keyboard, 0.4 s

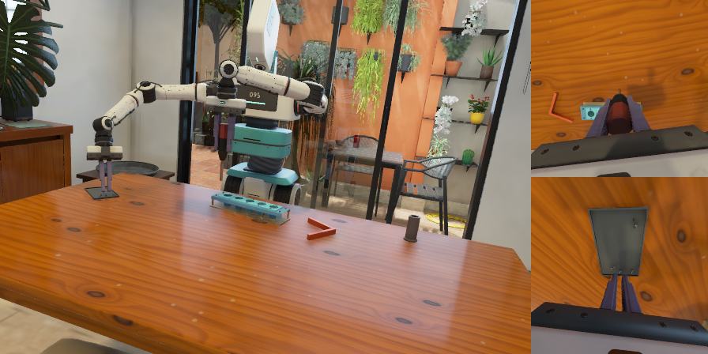R -582 464 1484, 20 91 -37, 88 1 48, 10. L -124 230 1336, 1 100 1, -94 0 33, 34. Base. Camera 500, 2 23 97, 100 -10 0

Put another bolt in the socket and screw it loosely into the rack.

R> a2 f8 w3 e1 L> x34
